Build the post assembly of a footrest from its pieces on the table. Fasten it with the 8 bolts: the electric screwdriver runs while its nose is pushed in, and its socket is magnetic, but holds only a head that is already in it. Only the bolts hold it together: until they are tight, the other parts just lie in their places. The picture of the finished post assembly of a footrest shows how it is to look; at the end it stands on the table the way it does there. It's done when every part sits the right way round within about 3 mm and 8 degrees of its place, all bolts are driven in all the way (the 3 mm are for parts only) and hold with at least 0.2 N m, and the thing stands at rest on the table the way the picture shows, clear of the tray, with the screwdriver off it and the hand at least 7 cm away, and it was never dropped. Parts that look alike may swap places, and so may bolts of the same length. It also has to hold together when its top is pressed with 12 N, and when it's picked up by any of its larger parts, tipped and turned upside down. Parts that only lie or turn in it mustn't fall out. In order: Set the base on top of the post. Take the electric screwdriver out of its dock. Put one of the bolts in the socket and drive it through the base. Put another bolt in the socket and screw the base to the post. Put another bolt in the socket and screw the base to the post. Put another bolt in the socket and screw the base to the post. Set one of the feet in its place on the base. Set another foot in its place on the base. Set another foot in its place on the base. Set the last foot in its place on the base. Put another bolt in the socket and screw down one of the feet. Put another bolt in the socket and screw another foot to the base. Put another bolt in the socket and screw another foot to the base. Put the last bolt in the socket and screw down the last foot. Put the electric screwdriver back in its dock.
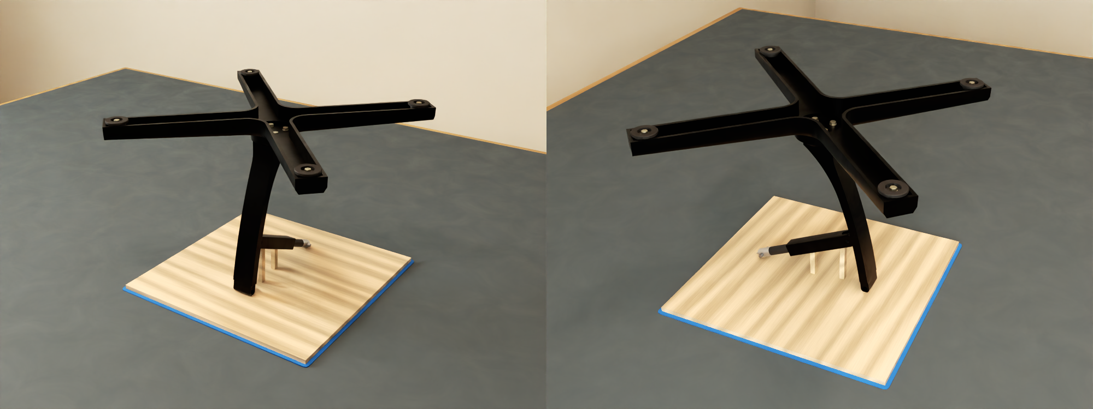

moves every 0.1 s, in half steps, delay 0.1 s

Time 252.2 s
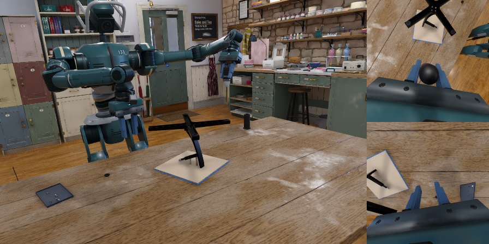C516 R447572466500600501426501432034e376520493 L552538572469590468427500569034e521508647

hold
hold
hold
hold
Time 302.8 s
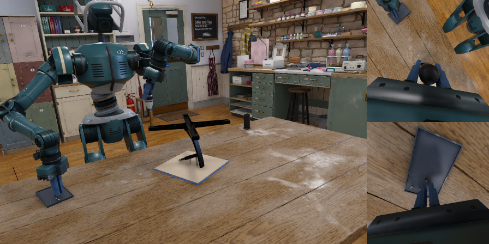C516 R372625463500600499525501597008e315553509 L457546511458590510522499598034e509507576

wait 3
L500504500
L503504499
L504504498
L504504498
L505504496
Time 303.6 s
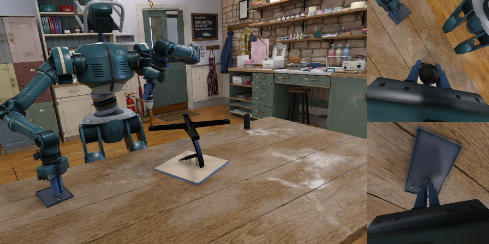C516 R372625463500600499525501597008e315553509 L458546511457589511522499598034e509507576

L505504496
hold
L504504498
hold
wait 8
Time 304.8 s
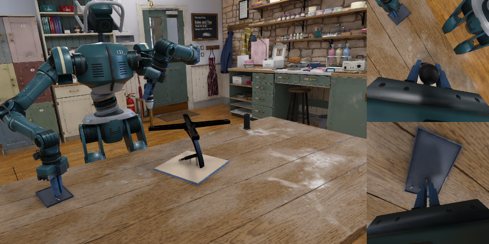C516 R372625463501600499525501597008e315553509 L458546511456589511522499597034e509507576

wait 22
R498502499500502500500 L503504499
R496504499500504500500 L499504502
R494506501500506500500 L499506502
R496508502 L499510502
R497510501 L500512500
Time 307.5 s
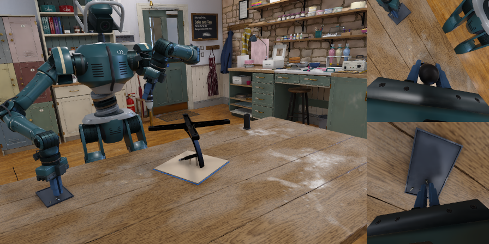C516 R371626464501600499528501596008e314553510 L458546511457590510522500598034e509507576

R500510500 L500514500
R500508500 L500516500
R501506498 L500516500
R501506498
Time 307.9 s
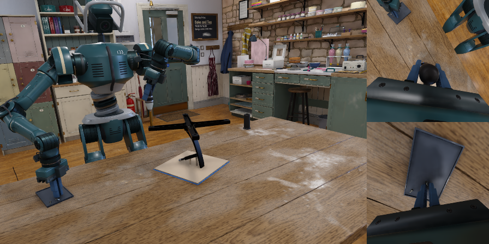C516 R371627464500600499528501596008e315554510 L458547511457590510522500598034e509508576

hold
R501504498
R500504500500500500493
hold
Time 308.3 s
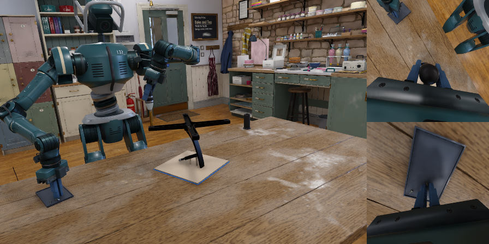C516 R371628464501600499528501596006e315554510 L458547511457590510522500598034e509508576

hold
hold
hold
hold
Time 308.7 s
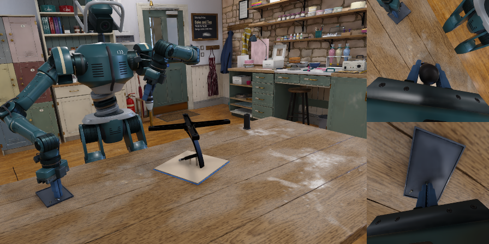C516 R371628464501600499528501596002e315554510 L458547511457590510522500598034e509508576

hold
hold
hold
L500512500
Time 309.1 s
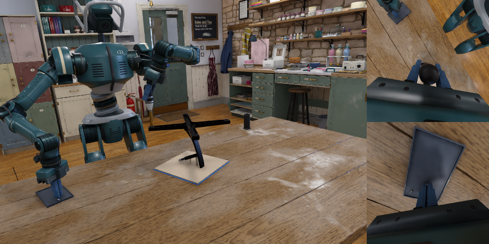C516 R371628464501600499528501596002e315554510 L458547511457590510522500598034e509508576

L500514500
hold
hold
L501514498
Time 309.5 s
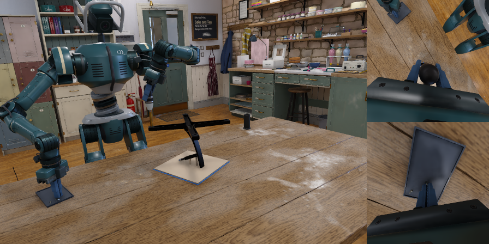C516 R371628464501600499528501596002e315554510 L458548511457590510522500598034e509508576

hold
hold
L500514500
hold
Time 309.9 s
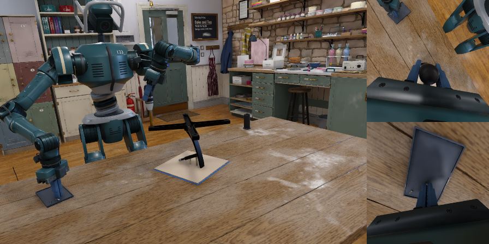C516 R371628464501600499528501596002e315554510 L458548511457590510522500598034e509508576

hold
hold
hold
hold
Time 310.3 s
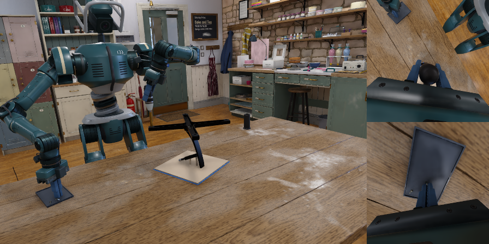C516 R371628464501600499528501596002e315554510 L458548511457590510522500598034e509508576

hold
hold
hold
hold
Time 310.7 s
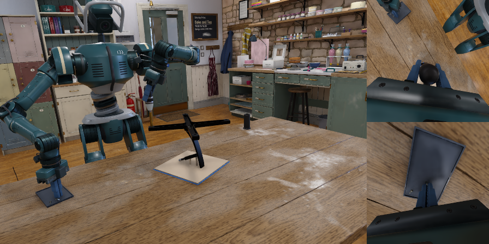C516 R371628464501600499528501596002e315554510 L458548511457590510522500598034e509508576

hold
hold
hold
hold
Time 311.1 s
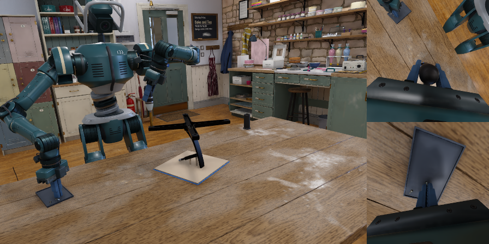C516 R371628464501600499528501596002e315554510 L458548511457590510522500598034e509508576

hold
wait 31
R501500498
R501494498500498500500
R503484499500490500500 L501510498
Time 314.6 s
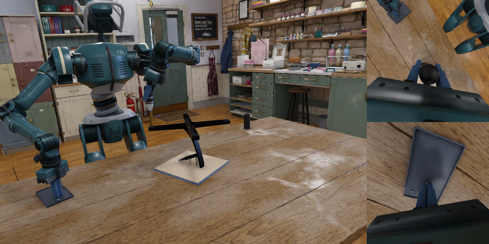C516 R371628464500600499528501596002e315554510 L458548511457590510522500598034e509508576

R505474503500476500500 L501508498
R508468506500460500500 L500506500
R512468508500446500500 L500504500
R515468510500438500500 L500504500
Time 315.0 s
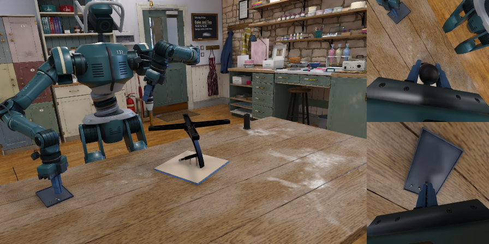C516 R373622464501600499507501600002e313551509 L458548511457590510522500598034e509508576

R516468511500434500500 L503502499
R514468512502432501500 L503498499
R515470513502432501500 L503496499
R518472512500434500500 L500492500
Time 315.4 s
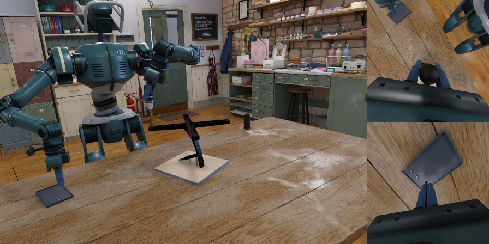C516 R376615467501600500460501592002e313548506 L458547511457590510522500598034e509508576

R520474514500434500500 L500486500
R520476516500432500500 L500480500
R522478518500432500500 L497480501498498499500
R522480520500434500500 L493484500500496500500
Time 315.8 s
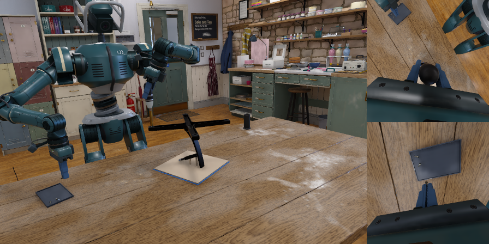C516 R381610470501600500422501562002e314546505 L458544511457590510522500598034e509506576

R525482520501434498500 L489486498500492500500
R525484520501434498500 L485486497500490500500
R525484520500434500500 L482484498500490500500
R527482521497434501500 L478486497500488500500
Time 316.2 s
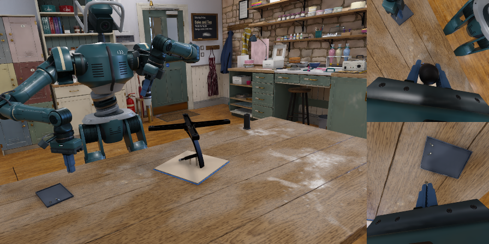C516 R386606475501600501402501519002e316544503 L455542511457590508516499599034e509505576

R525482520496434499500 L475488497500484500500
R526482518492434497500 L473492496500482500500
R526482515488436496500 L470492494499480502500
R527482514484438491500 L467492495500480500500
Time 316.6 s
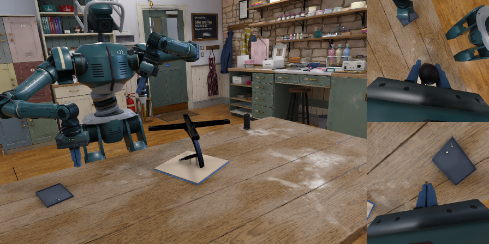C516 R392602479502600497404501471002e317543501 L450540510456590503505499600034e508503575

R526484515482438488500 L469492496500480500500
R529482515480440484500 L469494496500480500500
R530482516479440481500e474484506 L469494496500480500500
R530482516479442478500 L469494496500480500500
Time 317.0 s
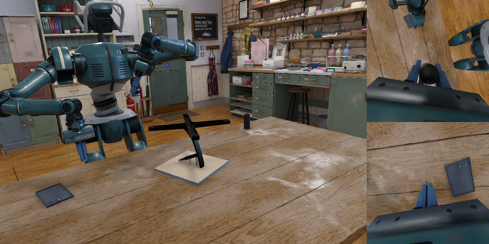C516 R397599483515598486426502432002e313541502 L444539509456590496490499599034e507502574

R532482517481442475500 L466492496500480500500
R532482520485442473500 L467492495500480500500
R531482522488440472500 L469492496500480500500
R530480523490440472500 L471494497499480502500
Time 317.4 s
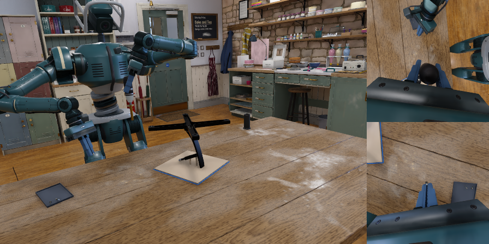C516 R404595487539591485462501408002e307538505 L437537508458590490475499597034e505499572

R530480523494442469500 L471494497499480502500
R531478526497442469500 L472494495500480500500
R528480526502440470500 L472494495500482500500
R527480528504440469500 L473498496500486500500
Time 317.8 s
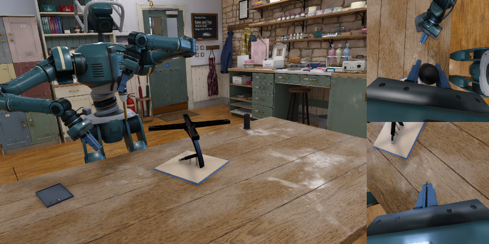C516 R410591492560580503503502400002e304536506 L431536507459590484462499592034e503497571

R526480530506440470500 L475498497500488500500
R526478533509440470500 L478500497500490500500
R523476533513440470500 L480500498500492500500
R523474533518440471500 L484504499500494500500
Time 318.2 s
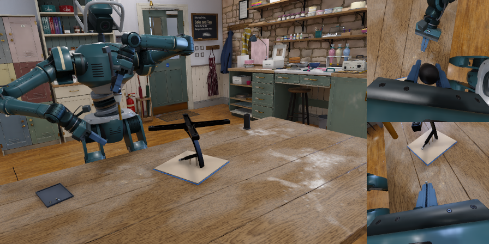C516 R414586498567565535545502411002e310541505 L426537507461590480454499589034e501495569

R522474535520442470500 L488504499500496500500
R527470535525448471500 L491504499
R529466535530460470500 L493502500
R529466532529474472500 L494502501
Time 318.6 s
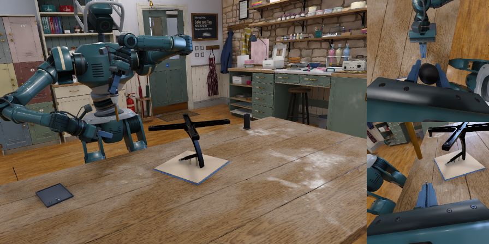C516 R419581505558543569576502435002e324549502 L424538507461590480452499588034e500495567

R523474526525488478500
R518484517519498486500 L497500501
hold
hold
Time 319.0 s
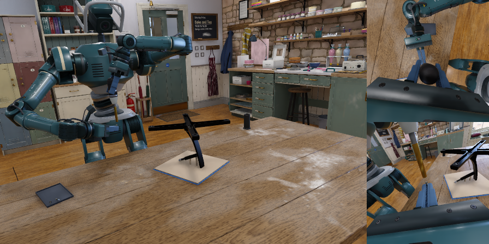C516 R424576509557522579581501441002e329554503 L423538507461590480452499588034e500495567

R500498500
hold
hold
hold
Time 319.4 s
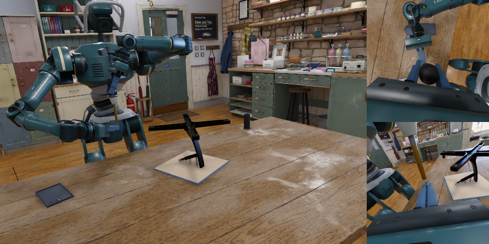C516 R424576509557522579581501441002e329553503 L423538507461590480452499588034e500495567

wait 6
L500500500
L502504497
L502508494
L501508496
L500506500
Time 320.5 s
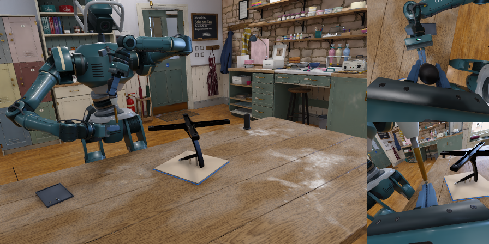C516 R424576509557522579581501441002e329553503 L423540506461590480452499588034e499496567

L502504501
L502502501
L500500500
hold
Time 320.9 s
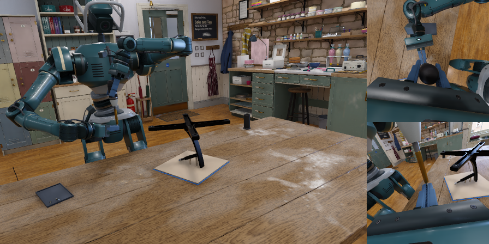C516 R424576509557522579581501441002e329553503 L423541506461590480452499588034e500496567

L500500500
L500500500
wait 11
L498500499
L497500501
L496500499
L497500501
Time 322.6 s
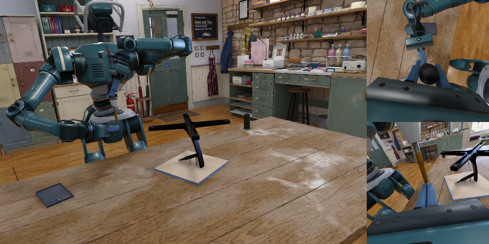C516 R424576509557522579581501441002e329553503 L423541506462590480452499588034e499496566

L502500501
L503500502500510500500
L501502503500530500500
L499502504500546500500
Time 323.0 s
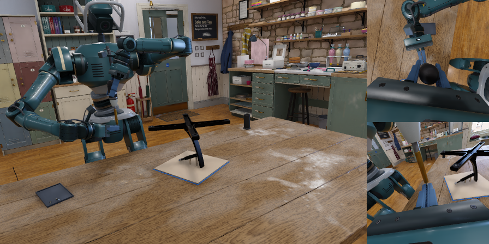C516 R424576509557522579581501441002e329553503 L423541506460590483460499592034e499498566

R500500500501498498500 L498500506500554500500
L498500506500556500500
L498500506498556499500
L498500506498554499500
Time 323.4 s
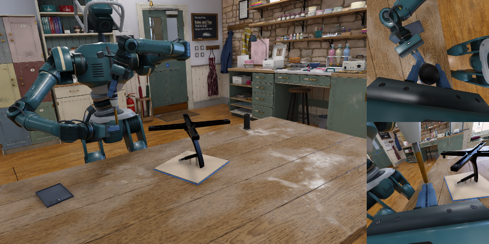C516 R424576509557522579581500442002e329554503 L422541507456590501499499600034e496502563

L499498504500554500500
L501498506499554502500
L501498506499554502500
L503500507497554501500
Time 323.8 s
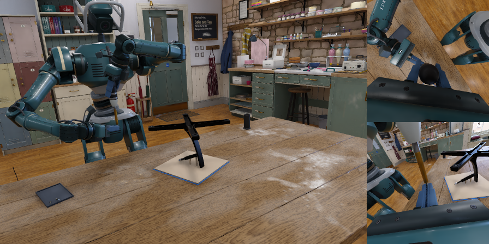C516 R424576509557522579581500442002e329554503 L422541508459590517537499593034e490503558

L501498506498556499500
L502500504500554500500
L504498505499554502500
L504500505499546502500
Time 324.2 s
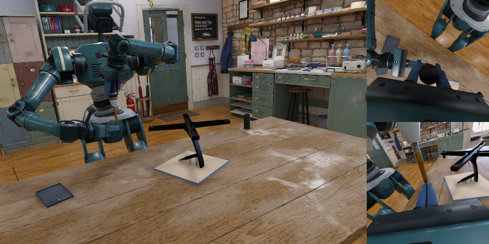C516 R424576509557522580581500442002e329554503 L422541509469590532571499571034e483503554

L502500501
hold
R500498500
L500500500497500501500
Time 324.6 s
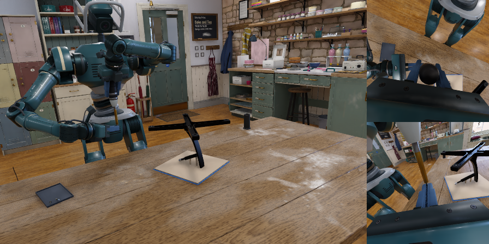C516 R424576509557522579581500442002e329554503 L422541510472590535578500563034e481503552

hold
hold
L498500499500500500500
hold
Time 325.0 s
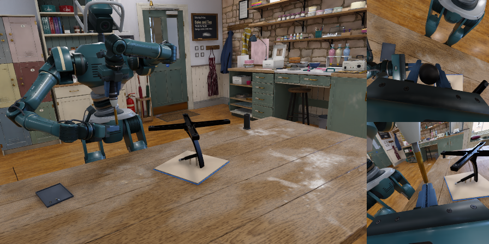C516 R424576509557522579581500442002e329554503 L422541510472590535578500563034e481503552

hold
L500500500
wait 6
L498500499
L498500496
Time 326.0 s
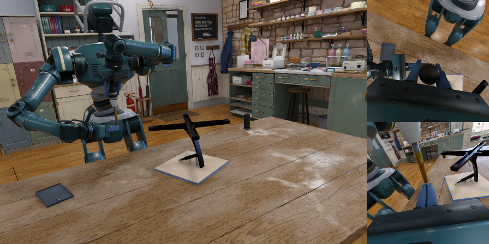C516 R424576509557522579581500442002e329554503 L422541510472590535578499563034e480503552

hold
hold
L500500500497498501500
L500500500497480501500
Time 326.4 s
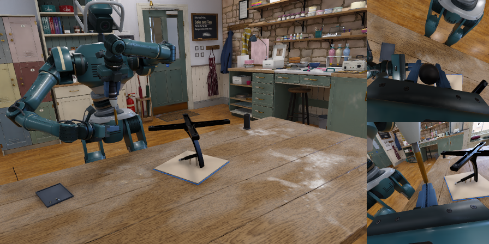C516 R424576509557522579581500442002e329554503 L422541509473590535577499563034e480503552

L497500498497458501500
L498500496499448502500
L496500495499446502500
L497500493499444502500
